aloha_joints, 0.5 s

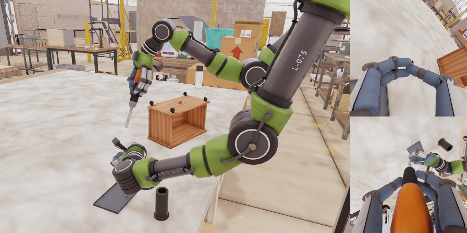R joints -26 33 86 -7 -80 -129, 650 100 324, 0 43 -90, -96 27 13, 19, tips 0 -17 144, 12 21 146, -12 16 146. L joints 17 11 56 95 -76 16, 641 190 104, 81 -40 -42, -16 -86 49, 0, tips 0 4 129, 12 -4 131, -12 -4 131. Torso joints 716. Base. Camera 69 776 565, 48 -80 -35, -85 -53 4
[0.293, 0.184, 0.978, 1.665, -1.333, 0.285, 0.00, 0.000, 0.004, 0.129, 0.012, -0.004, 0.131, -0.012, -0.004, 0.131, -0.454, 0.576, 1.500, -0.129, -1.397, -2.257, 0.15, 0.000, -0.017, 0.144, 0.012, 0.021, 0.146, -0.012, 0.016, 0.146, 0.716, 0.000, 0.000, 0.000]

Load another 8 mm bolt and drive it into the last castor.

[0.293, 0.183, 0.980, 1.663, -1.332, 0.285, 0.00, 0.000, 0.005, 0.130, 0.012, -0.004, 0.131, -0.012, -0.004, 0.130, -0.453, 0.577, 1.502, -0.129, -1.399, -2.258, 0.03, 0.000, 0.004, 0.134, 0.012, 0.004, 0.140, -0.012, 0.001, 0.140, 0.716, 0.000, 0.000, 0.000]
